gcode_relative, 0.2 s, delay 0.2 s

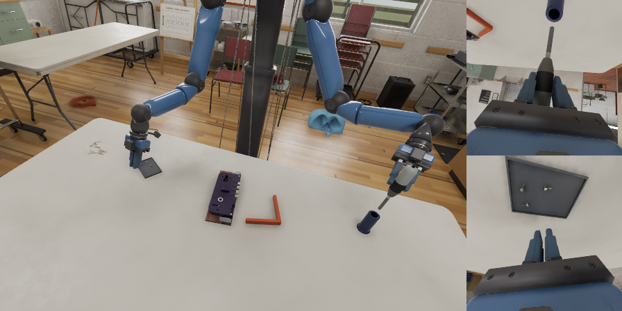R 594 -353 53, 36 -8 -93, 23 97 0, 10. L 524 599 247, 74 -27 -62, 34 94 0, 34. Base. Camera 1161 206 724, -75 -18 -64, -30 95 8

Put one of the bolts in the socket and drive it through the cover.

T2 G91 G1 X0.0 Y0.0 Z0.0 A0.0 B0.0 C0.0 S24.2
